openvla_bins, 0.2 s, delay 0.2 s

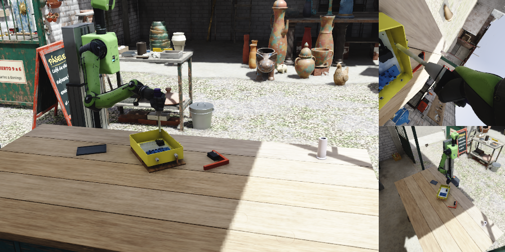R -147 -91 1875, 15 49 -86, 98 3 19, 0, tips 36 65 102, 19 35 73, 5 34 72, -9 30 68. Base. Camera 1590, -3 -93 -37

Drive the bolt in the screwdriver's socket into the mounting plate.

129 132 128 126 127 127 0 128 128 128 128 128 128 128 128 128 128 128 128 128 128 128
